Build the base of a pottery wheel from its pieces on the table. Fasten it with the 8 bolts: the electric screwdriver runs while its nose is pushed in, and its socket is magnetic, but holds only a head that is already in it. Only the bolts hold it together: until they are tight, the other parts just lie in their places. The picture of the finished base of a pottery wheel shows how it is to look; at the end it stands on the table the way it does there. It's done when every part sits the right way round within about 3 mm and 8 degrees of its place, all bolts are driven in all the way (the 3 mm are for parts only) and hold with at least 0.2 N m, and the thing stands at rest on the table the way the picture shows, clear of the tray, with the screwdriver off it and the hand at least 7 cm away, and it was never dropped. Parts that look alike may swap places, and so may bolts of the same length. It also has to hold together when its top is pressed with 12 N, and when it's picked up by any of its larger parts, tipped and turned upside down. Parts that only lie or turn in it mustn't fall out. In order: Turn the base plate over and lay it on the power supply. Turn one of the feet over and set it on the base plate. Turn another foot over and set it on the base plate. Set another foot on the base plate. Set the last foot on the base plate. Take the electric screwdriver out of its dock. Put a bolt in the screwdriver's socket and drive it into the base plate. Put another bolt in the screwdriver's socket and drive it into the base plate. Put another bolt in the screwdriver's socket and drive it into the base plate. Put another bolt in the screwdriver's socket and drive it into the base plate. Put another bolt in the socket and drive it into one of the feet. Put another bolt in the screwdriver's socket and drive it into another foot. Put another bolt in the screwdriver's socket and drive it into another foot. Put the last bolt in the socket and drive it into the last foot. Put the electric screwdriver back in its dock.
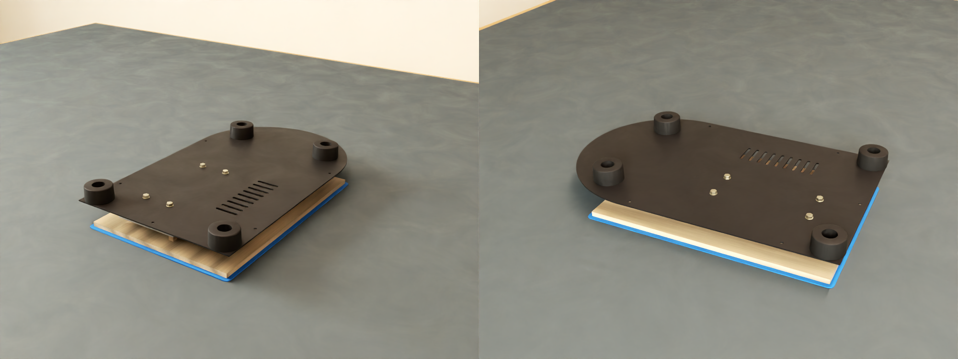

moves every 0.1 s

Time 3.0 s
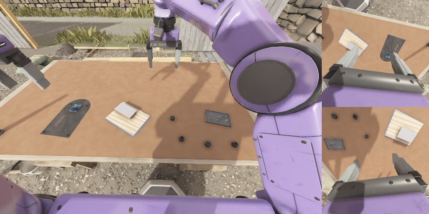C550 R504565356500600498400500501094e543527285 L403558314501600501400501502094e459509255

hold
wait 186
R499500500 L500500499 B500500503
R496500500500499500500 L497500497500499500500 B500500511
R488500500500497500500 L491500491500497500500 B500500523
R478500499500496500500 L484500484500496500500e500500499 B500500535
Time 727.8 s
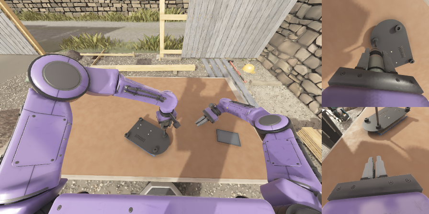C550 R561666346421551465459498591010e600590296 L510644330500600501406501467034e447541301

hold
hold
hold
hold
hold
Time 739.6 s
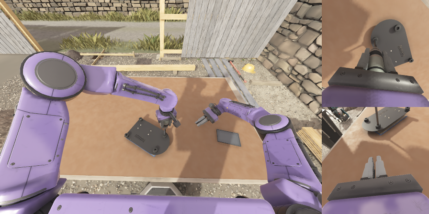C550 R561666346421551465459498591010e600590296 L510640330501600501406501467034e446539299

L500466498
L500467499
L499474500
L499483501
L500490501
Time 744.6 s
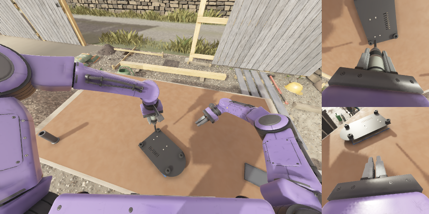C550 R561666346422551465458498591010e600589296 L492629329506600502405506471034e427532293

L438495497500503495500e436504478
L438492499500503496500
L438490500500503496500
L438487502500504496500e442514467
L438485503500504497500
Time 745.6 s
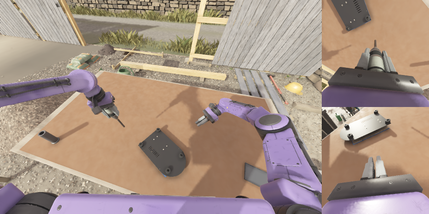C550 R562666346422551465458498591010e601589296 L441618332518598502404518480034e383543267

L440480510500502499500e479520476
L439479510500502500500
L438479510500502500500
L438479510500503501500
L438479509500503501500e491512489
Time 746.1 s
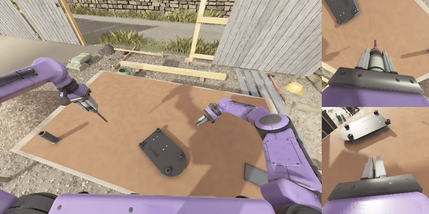C550 R562666346422551465458498591010e601589296 L416610336519598502403519484034e376551258

L437480507
L435483506500502502500
L435485505501502502500e495512496
L434487503501502503500
L435489501500502503500
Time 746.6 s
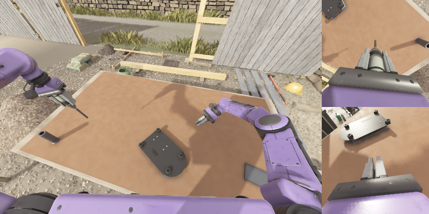C550 R561666346422551465458498591010e601589296 L392605338518598502403518487034e373556255

L435492500500502504500e499505502
L436495498500502504500
L435499496500501505500
L434504492500501505500
L434509490500501505500
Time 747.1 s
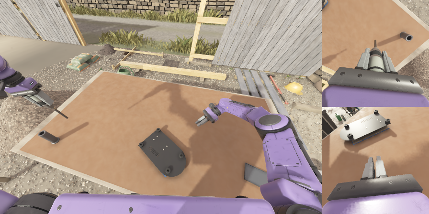C550 R562666346422551465458498591010e601589296 L362604336513599501401513489034e373558256

L435513486500501506500
L436516483499501506500
L439520480499501506500
L442523478499501506500
L446523478500501506500
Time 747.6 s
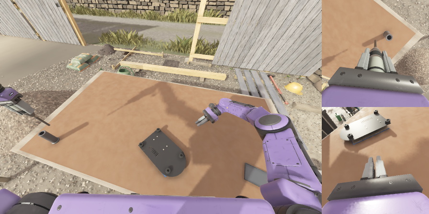C550 R562666346422551465458498591010e601589296 L337613329506600500401506491034e372561257

L451522479500501506500
L461516483
L472511488500500504500
L484504494
L492500497
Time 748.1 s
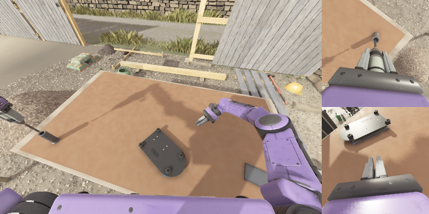C550 R562666346422551465458498591010e601589296 L324620324501600500400501492034e372564258

hold
hold
hold
hold
L501499500
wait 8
L501501500
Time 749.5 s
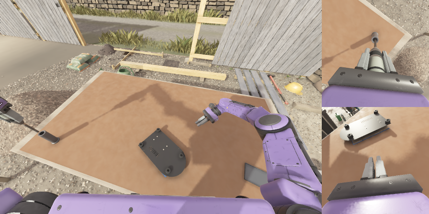C550 R562666346422551465458498591010e601589296 L323620323501600500400501492034e372564258

L501506501
L501515502
L501526502
L501535502
L501541501
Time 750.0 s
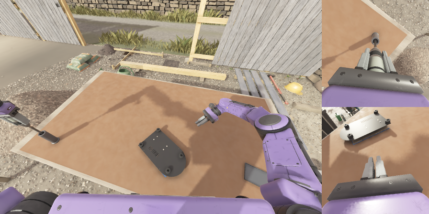C550 R562666346422551465458498591010e601589296 L324628324501600500400501492034e372566259

L501543500
L500543499
L500540499
L500534499
L500525500
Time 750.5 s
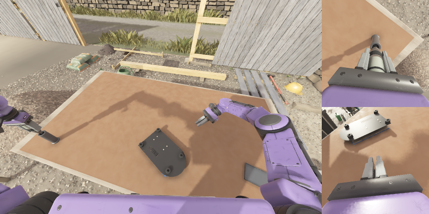C550 R562666346422551465458498591010e601589296 L324647324501600500400501492034e372570262

L500516500
L500510500
L500507500
L501506500
L501505501
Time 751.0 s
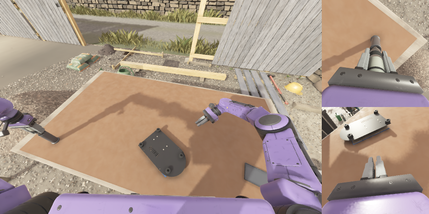C550 R562666346422551465458498591010e601589296 L324651324501600500400501491034e373571264

L501503501
hold
hold
hold
L501500501
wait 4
L501501501500500499526
hold
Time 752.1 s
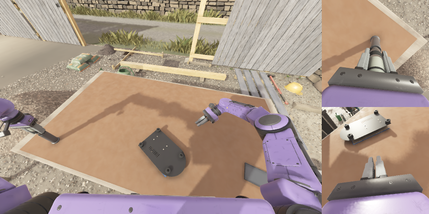C550 R561666346422551465458498591010e600589297 L323652324501600500400501491034e373572265

hold
hold
L500497500
L499492500
L499483500
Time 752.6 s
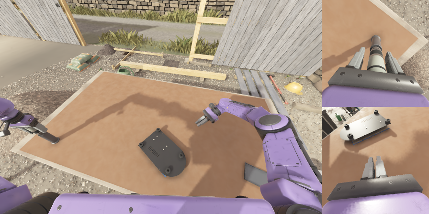C550 R562666346422551465458498591010e601589296 L324652325501600500400501491060e373571265

L500470500e496493488
L501457500
L501446500
L500442500
L500443500
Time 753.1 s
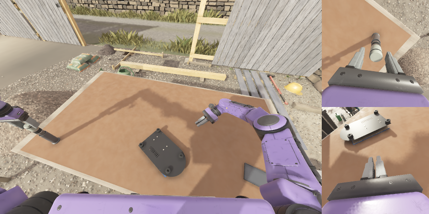C550 R561667346422551465458498591010e600590297 L324635325501600501400501492060e372568261

L500452501
L501464500
L501478500
L500489499
hold
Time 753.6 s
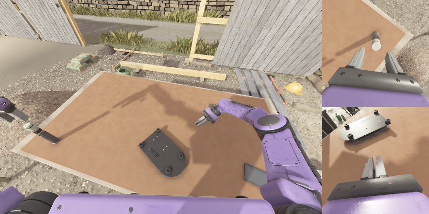C550 R561667346422551465458498591010e600590297 L324621325501600500400501491060e372564260

hold
hold
hold
hold
hold
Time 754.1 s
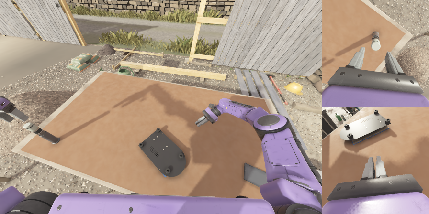C550 R561667346422551465458498591010e600590296 L324621325501600500400501491060e372564260

hold
hold
hold
hold
hold
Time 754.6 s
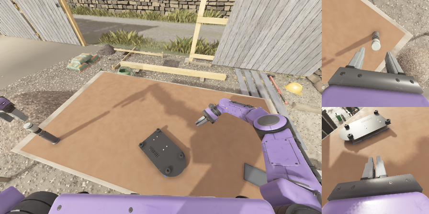C550 R562667346422551465458498591010e600590296 L324621325501600500400501491060e372564260

done
